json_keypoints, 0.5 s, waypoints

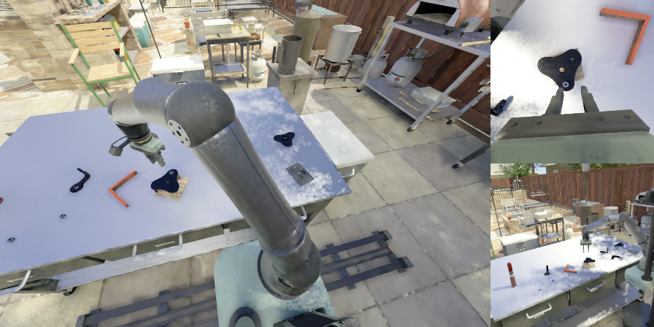R 477 373 150, -1 0 -100, 57 82 0, 34. Base. Head -13 52. Camera 6 132 650, 60 -14 -78, -23 -97 0
{"arm": {"points": [478.0, 373.0, 270.3, 461.8, 351.5, 150.4, 492.5, 395.4, 150.3]}, "base": [0.0, 0.0, 0.000], "head": [-0.234, 0.902]}

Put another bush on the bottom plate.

{"arm": {"points": [477.9, 373.7, 270.1, 461.8, 352.1, 150.2, 492.5, 396.0, 150.1]}, "base": [0.0, 119.1, 0.000]}
